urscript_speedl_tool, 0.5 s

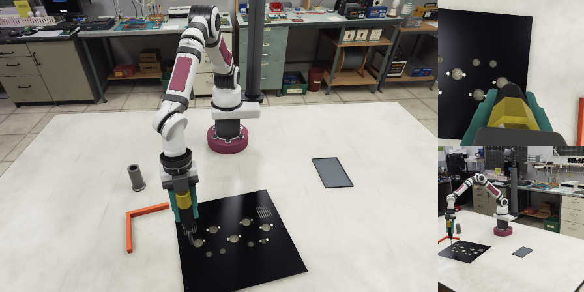R -98 533 407, 5 98 -19, -98 0 -22, 33. Camera 675, -2 62 78, 100 3 0

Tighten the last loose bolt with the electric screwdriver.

speedl(in_tool([0.000, 0.000, 0.000, 0.00, 0.00, 0.00]), a=5)
rq_move(254)
